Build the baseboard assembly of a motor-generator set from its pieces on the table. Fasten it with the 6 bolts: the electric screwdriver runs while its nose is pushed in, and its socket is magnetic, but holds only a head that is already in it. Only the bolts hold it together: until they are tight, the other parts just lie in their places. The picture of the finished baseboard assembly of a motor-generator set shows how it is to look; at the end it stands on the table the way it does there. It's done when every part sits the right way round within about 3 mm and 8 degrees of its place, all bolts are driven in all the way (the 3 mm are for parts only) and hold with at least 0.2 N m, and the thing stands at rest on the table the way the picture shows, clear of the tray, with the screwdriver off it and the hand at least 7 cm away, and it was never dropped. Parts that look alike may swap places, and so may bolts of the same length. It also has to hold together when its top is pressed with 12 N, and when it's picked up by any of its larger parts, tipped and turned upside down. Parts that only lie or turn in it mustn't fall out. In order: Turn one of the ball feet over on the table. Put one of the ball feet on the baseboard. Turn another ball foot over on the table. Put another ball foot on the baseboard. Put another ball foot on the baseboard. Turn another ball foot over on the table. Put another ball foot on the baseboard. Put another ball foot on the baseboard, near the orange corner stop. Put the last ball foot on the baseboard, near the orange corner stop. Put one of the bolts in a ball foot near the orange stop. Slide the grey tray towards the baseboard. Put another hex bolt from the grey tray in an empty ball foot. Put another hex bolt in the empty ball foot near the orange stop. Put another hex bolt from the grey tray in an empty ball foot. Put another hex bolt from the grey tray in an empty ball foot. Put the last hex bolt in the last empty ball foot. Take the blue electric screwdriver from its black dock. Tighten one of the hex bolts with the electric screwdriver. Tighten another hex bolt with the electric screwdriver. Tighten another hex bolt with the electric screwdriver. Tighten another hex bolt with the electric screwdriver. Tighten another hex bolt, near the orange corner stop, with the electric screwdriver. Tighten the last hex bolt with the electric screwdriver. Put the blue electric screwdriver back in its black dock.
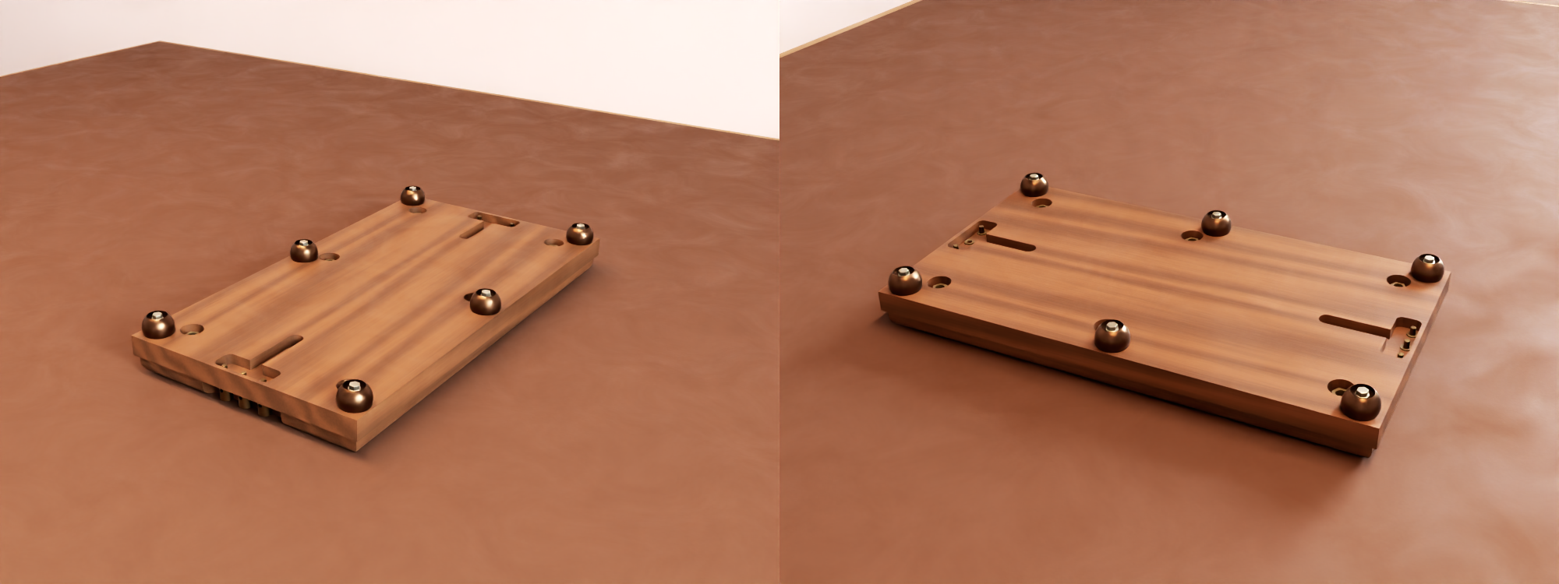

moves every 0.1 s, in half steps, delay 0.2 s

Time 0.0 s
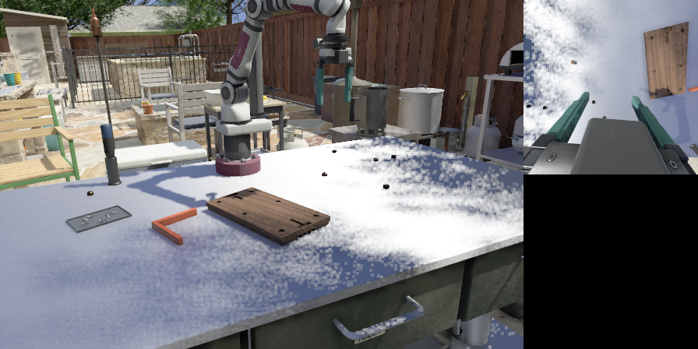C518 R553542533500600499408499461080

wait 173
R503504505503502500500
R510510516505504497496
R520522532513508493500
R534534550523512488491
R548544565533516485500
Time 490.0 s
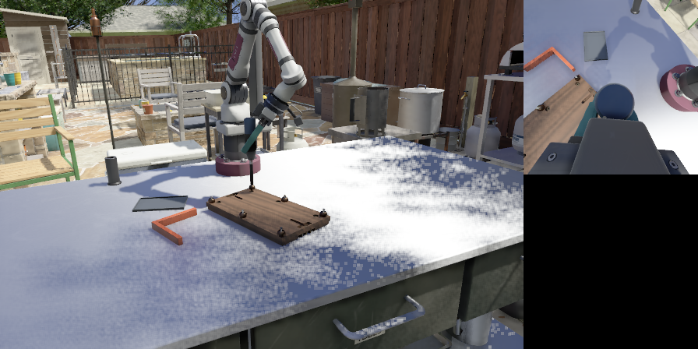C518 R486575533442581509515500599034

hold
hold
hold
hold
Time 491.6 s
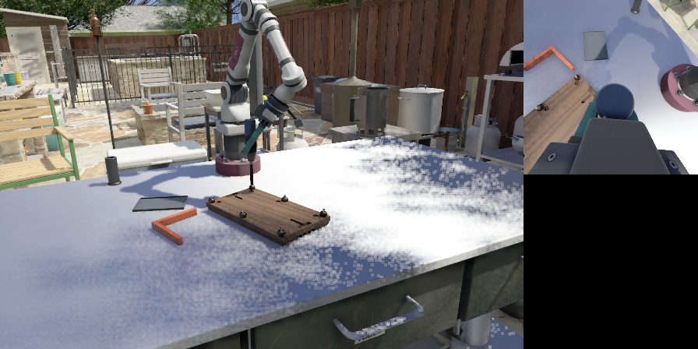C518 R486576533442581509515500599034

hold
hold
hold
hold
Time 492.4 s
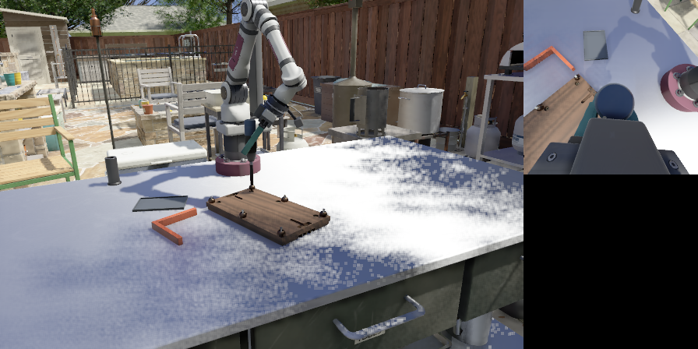C518 R486576533442581509515500599034

hold
R500506500
hold
hold
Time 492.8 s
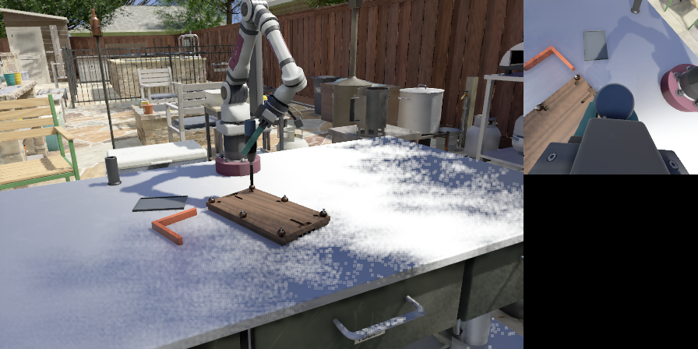C518 R486576533442581509515500599034

hold
hold
hold
R499506502
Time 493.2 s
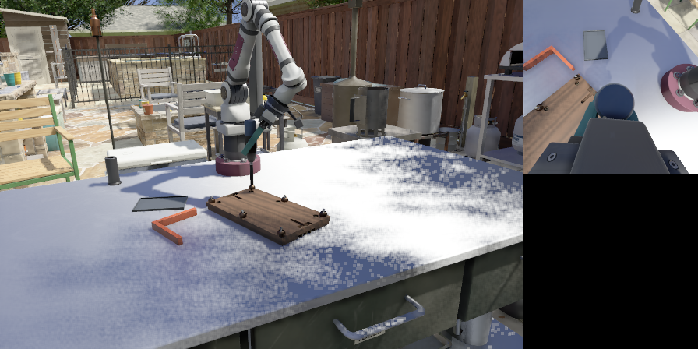C518 R486576533442581509515500599034

hold
hold
hold
hold
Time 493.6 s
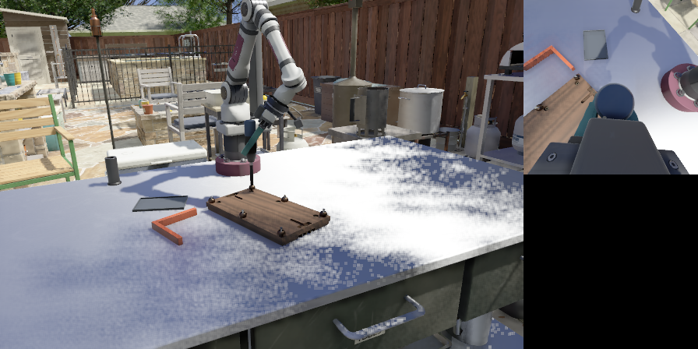C518 R486576533442581509515500599034

R500506500
hold
hold
hold
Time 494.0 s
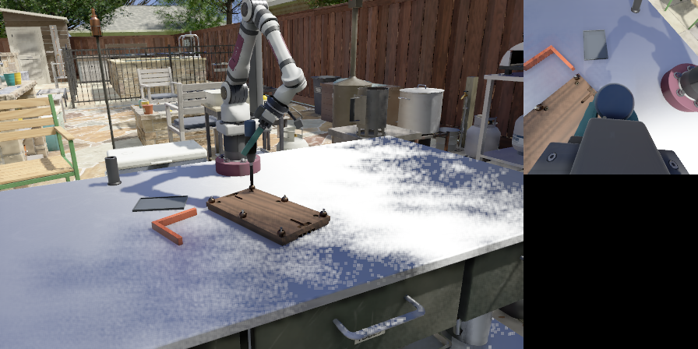C518 R486577533442581509515500599034

hold
hold
hold
hold
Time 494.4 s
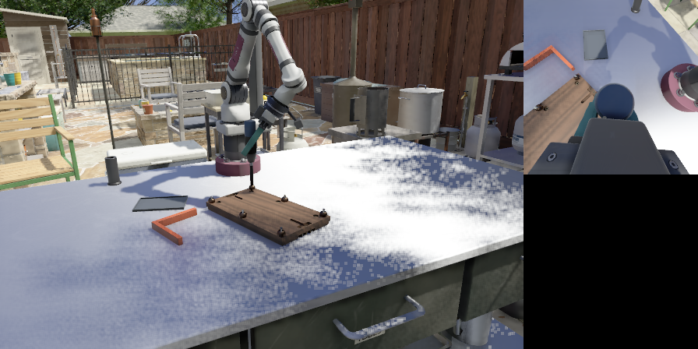C518 R486577533442581509515500599034

hold
hold
hold
R499502502
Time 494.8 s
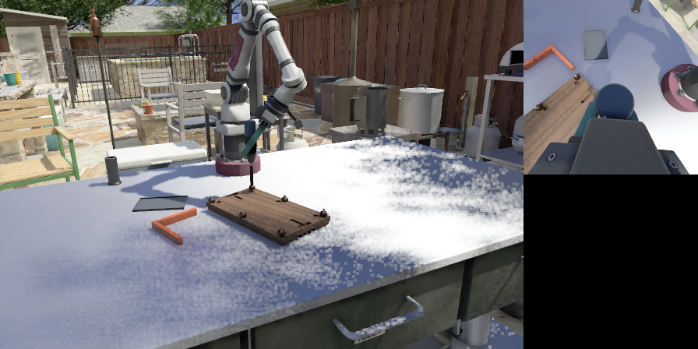C518 R486577533442581509515500599034

R499498502
R500498500
R500498500
hold
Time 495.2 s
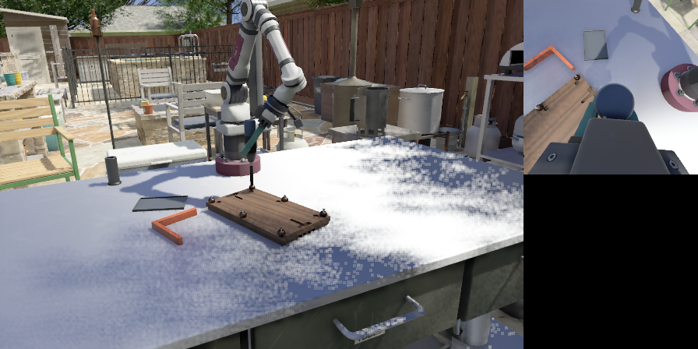C518 R486576533442581509515500599034

hold
hold
hold
hold
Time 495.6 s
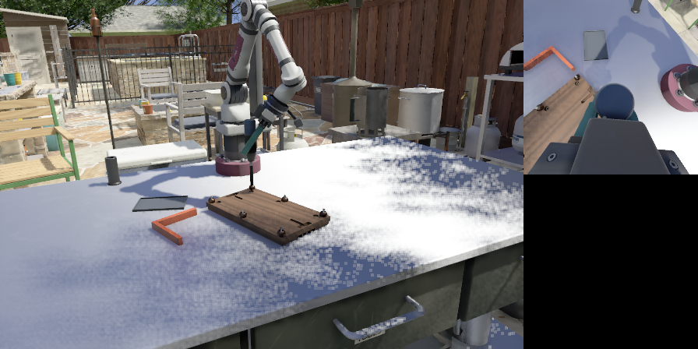C518 R486576533442581509515500599034

hold
hold
hold
hold
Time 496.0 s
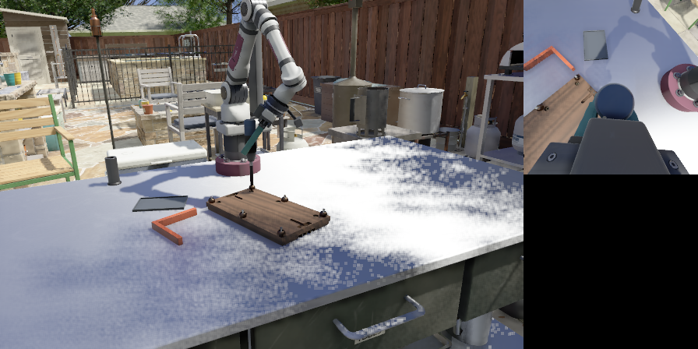C518 R486576533442581509515500599034

hold
hold
hold
hold
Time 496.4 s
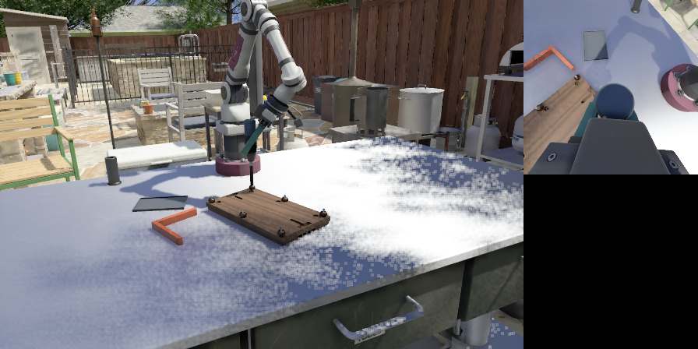C518 R486576533442581509515500599034

hold
hold
hold
hold
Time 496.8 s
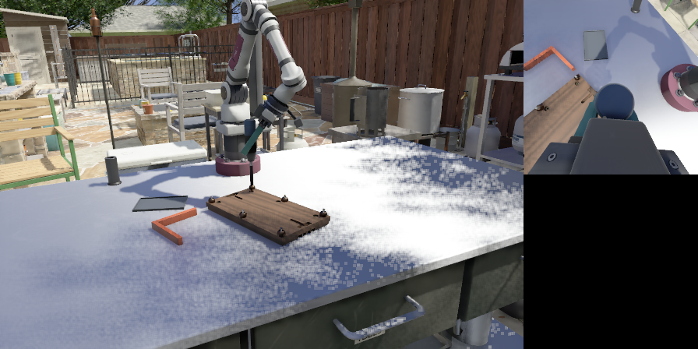C518 R486576533442581509515500599034

hold
hold
hold
hold
hold
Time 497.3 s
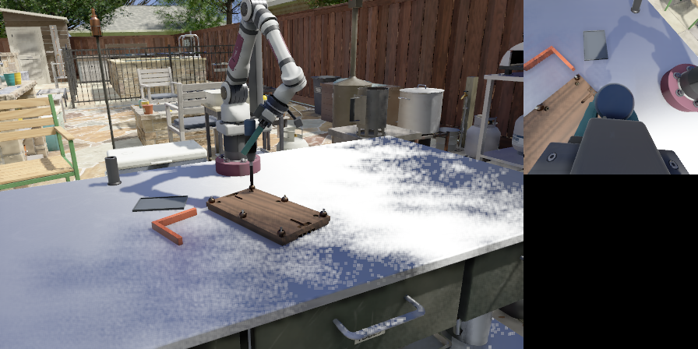C518 R486576533442581509515500599034

hold
hold
hold
hold
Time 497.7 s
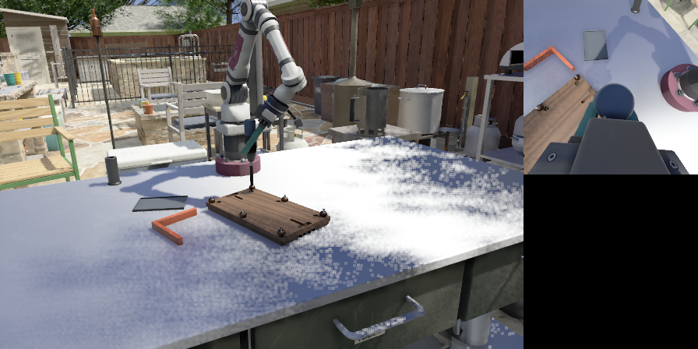C518 R486576533442581509515500599034

hold
hold
hold
hold
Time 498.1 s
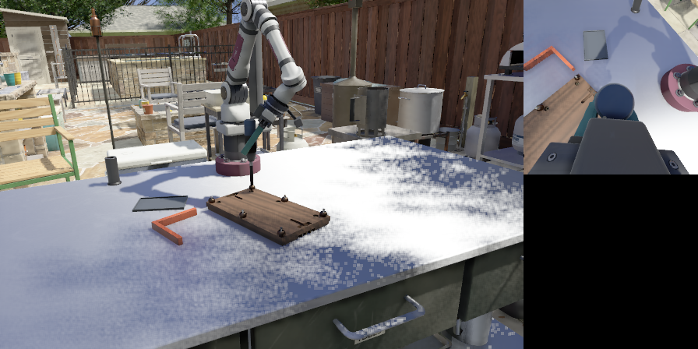C518 R486576533442581509515500599034

hold
hold
hold
hold
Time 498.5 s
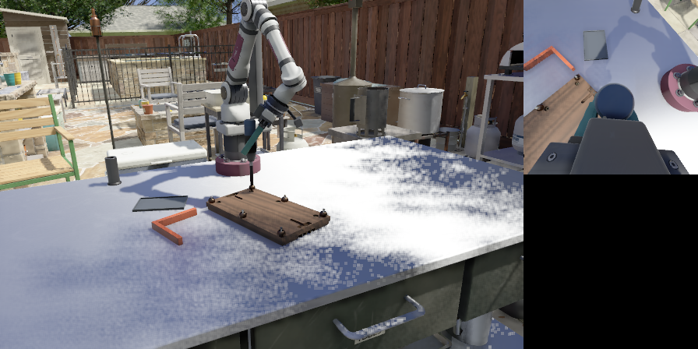C518 R486576533442581509515500599034

hold
hold
hold
hold
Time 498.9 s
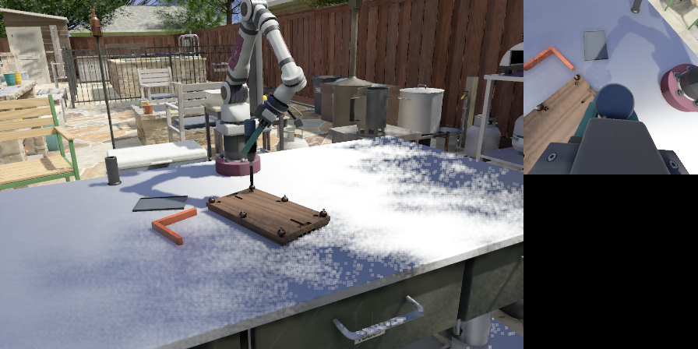C518 R486576533442581509515500599034

hold
hold
hold
hold
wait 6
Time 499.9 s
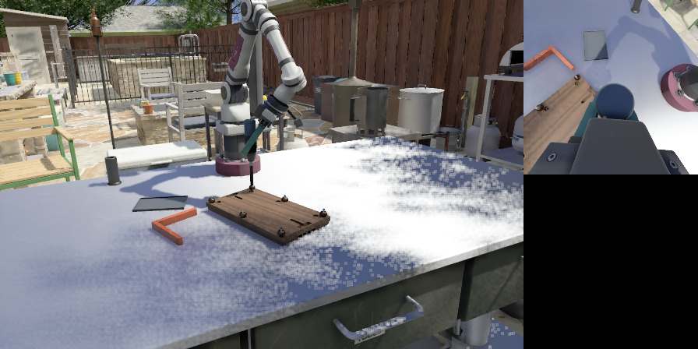C518 R486576533442581509515500599034

hold
hold
hold
hold
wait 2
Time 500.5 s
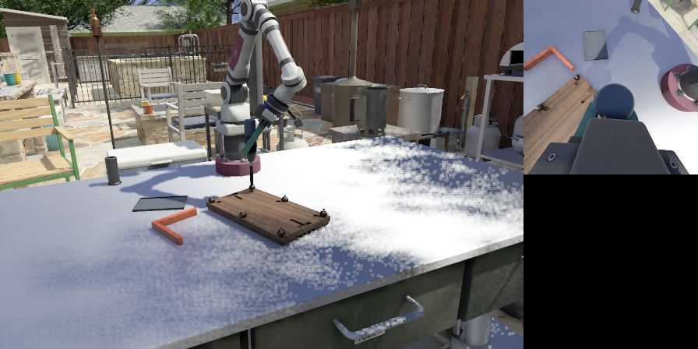C518 R486576533442581509515500599034

hold
hold
hold
hold
hold
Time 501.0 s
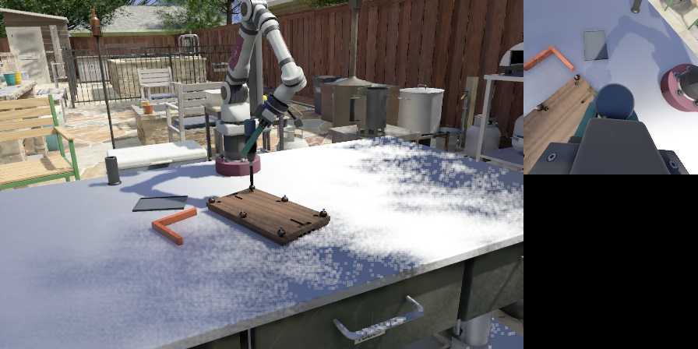C518 R486576533442581509515500599034

hold
hold
hold
hold
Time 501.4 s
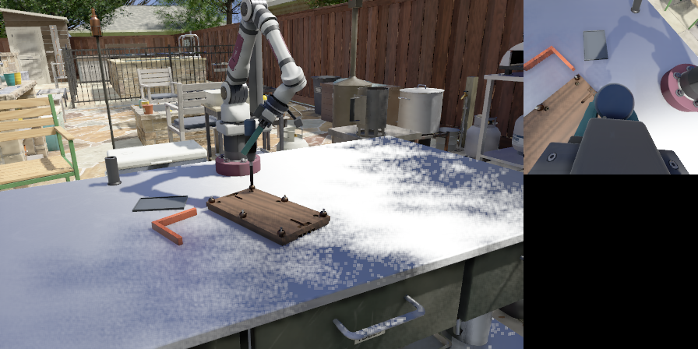C518 R486576533442581509515500599034

hold
hold
hold
R500498500
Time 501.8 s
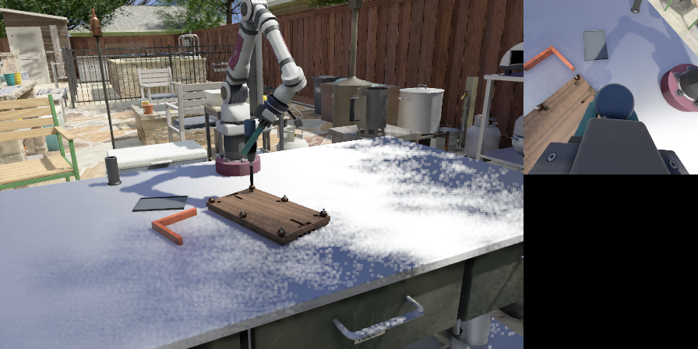C518 R486576533442581509515500599034

R500488500
R503474497500502500500
R510460485500504500500
R521458468500506500500
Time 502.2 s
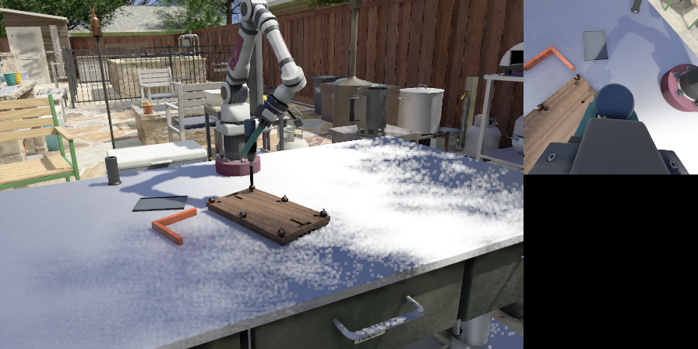C518 R486575533442581509515500599034

R540470447500510500500
R554486433500514500500
R563496425500514500500
R566498425498514499500
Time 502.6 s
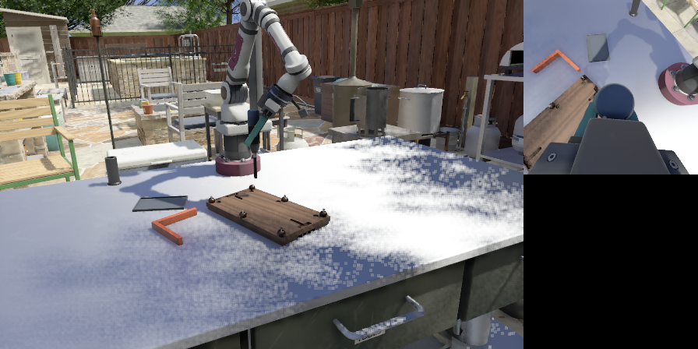C518 R492568525443581513521499598034

R568500432498512499500
R562504442497510500500
R543514463497506500500
R519520482
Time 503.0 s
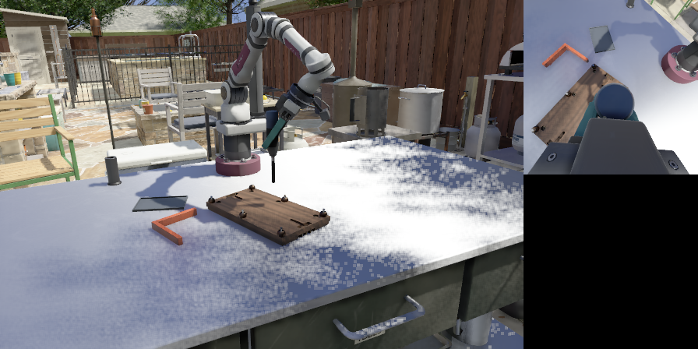C518 R505567511445581519531499595034

R507514495498500499500
R503504497
R501500498
hold
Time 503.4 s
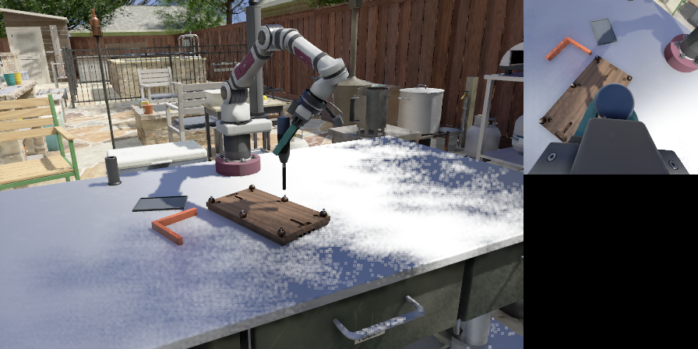C518 R509570507445581519533500594034

hold
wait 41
R502504501
R502508501
R500510500
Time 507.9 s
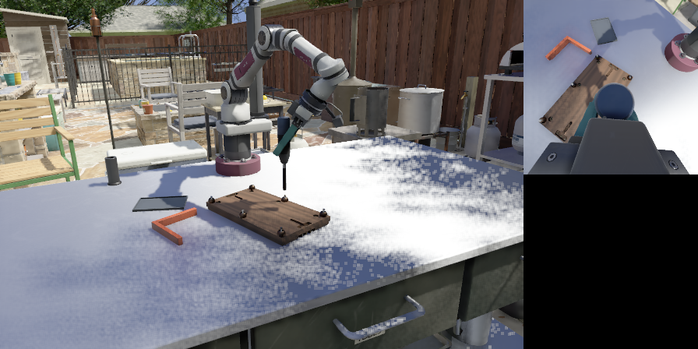C518 R509570507445581519533500594034

R501510498
R501508498
R501504498
R500502500
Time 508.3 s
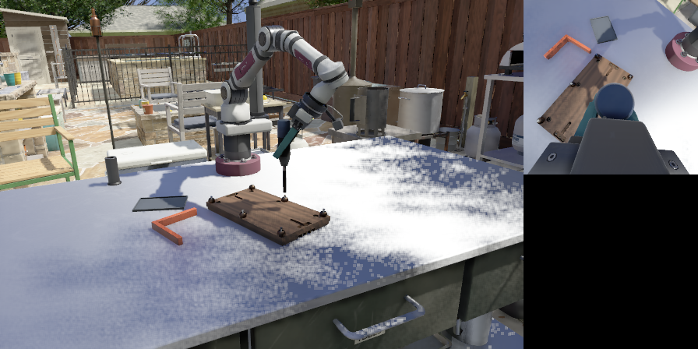C518 R509572507445581519533500594034

R500502500
R500502500
hold
hold
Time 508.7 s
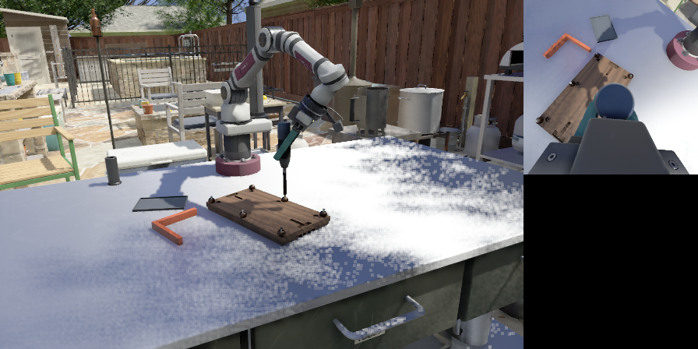C518 R509574507445581519533500594034

R500500500
hold
hold
R498500499
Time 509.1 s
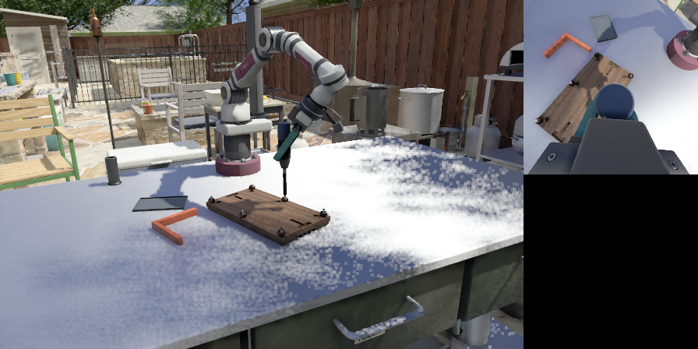C518 R509574507445581519533500594034

R497500500
hold
hold
R500500500
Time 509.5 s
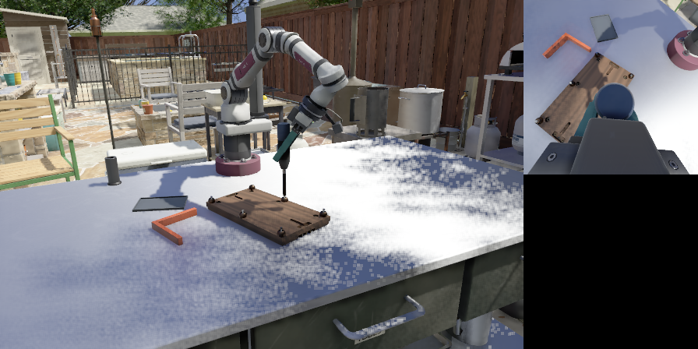C518 R509574507445581519533500594034

hold
hold
hold
hold
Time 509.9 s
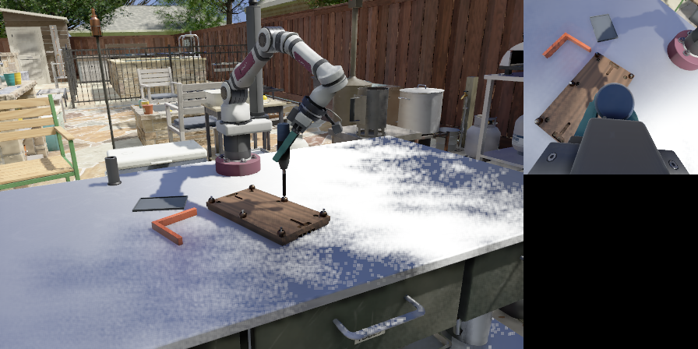C518 R509574507445581519533500594034

hold
hold
hold
hold
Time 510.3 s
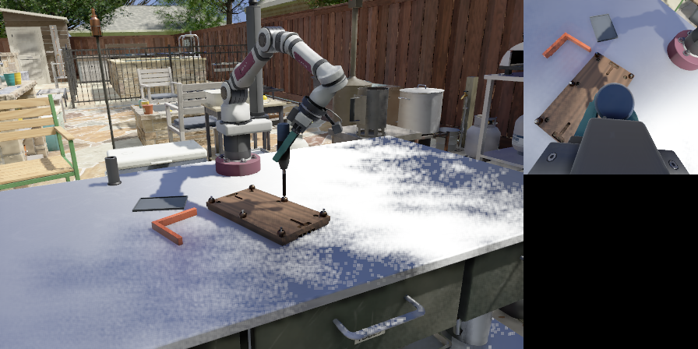C518 R509574507445581519533500594034

hold
hold
hold
R502498501
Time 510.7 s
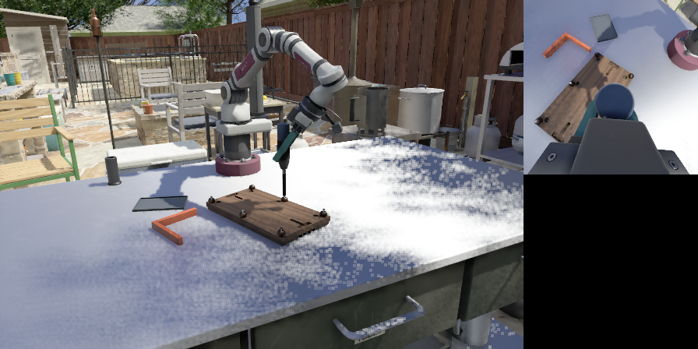C518 R509574507445581519533500594034

hold
hold
hold
hold
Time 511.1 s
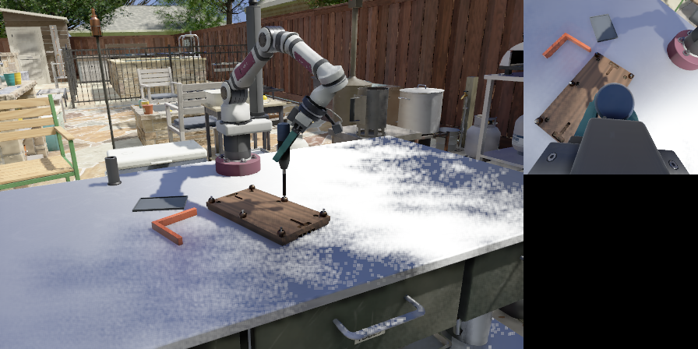C518 R509574507445581519533500594034

R500500500
hold
R500502500
R500504500
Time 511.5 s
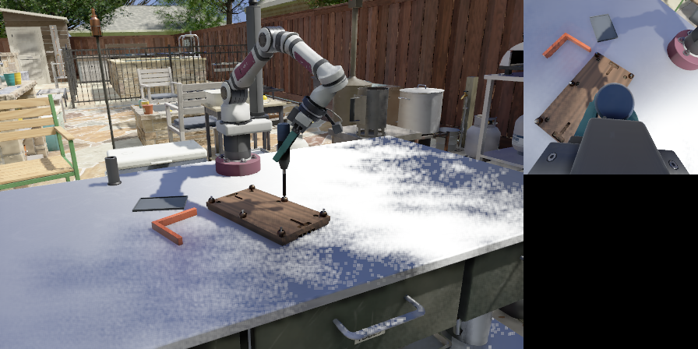C518 R509574507445581519533500594034

R500508500
R500508500
R500508500
hold
hold
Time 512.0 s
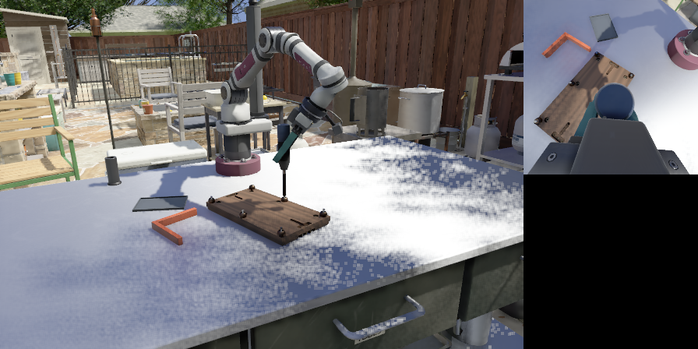C518 R509575507445581519533500594034

hold
hold
hold
hold
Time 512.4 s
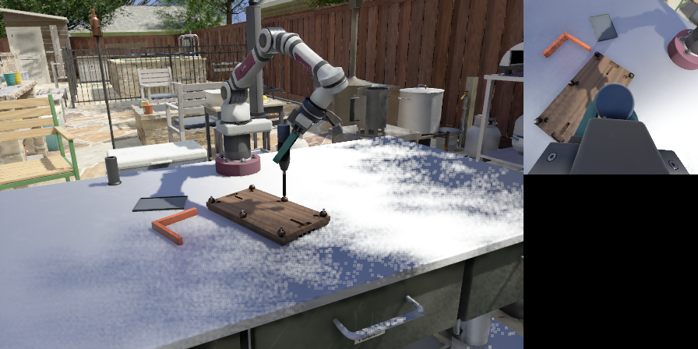C518 R509575507445581519533500594034

hold
hold
hold
hold
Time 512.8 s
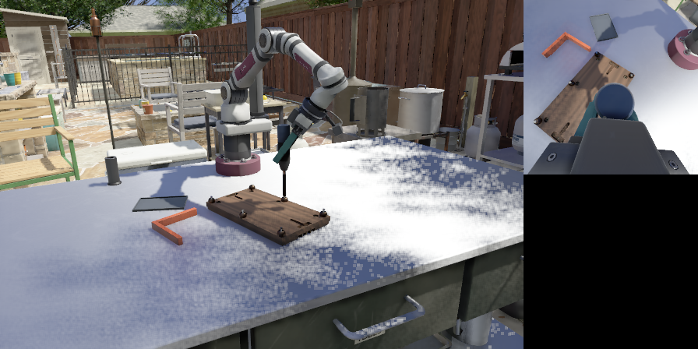C518 R509575507445581519533500594034

R500500500
R500498500
R500498500
R500498500
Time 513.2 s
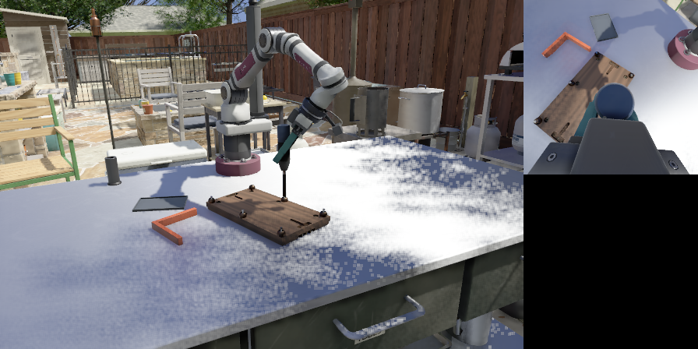C518 R509575507445581519533500594034

hold
R500498500
hold
hold
